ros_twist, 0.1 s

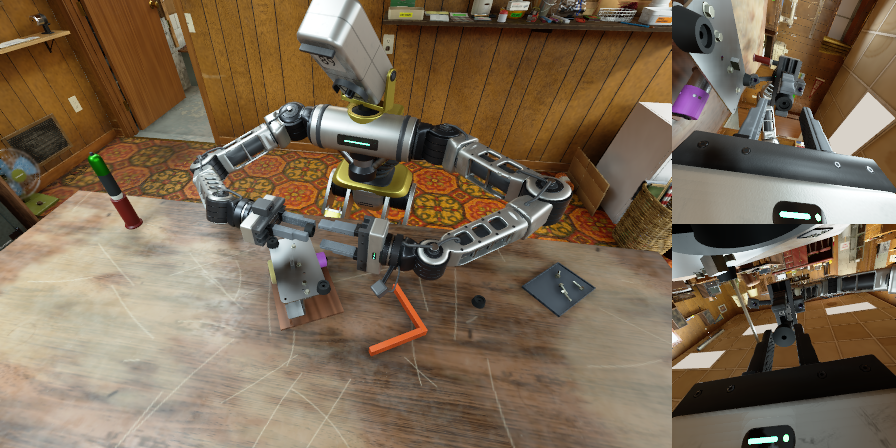R 458 -3 189, 0 100 -1, -100 0 0, 28. L 458 41 189, 1 -100 -1, 0 -1 100, 46. Base. Camera 871 215 635, -69 -25 -68, -34 94 -1

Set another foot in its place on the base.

right_twist: {linear: {x: 0.000, y: 0.000, z: 0.000}, angular: {x: 0.00, y: 0.00, z: 0.00}}
right_gripper: {position: 0.018}
left_twist: {linear: {x: -0.007, y: -0.059, z: 0.001}, angular: {x: 0.02, y: -0.01, z: 0.03}}
left_gripper: {position: 0.046}
cmd_vel: {linear: {x: 0.000, y: 0.000}, angular: {z: 0.00}}
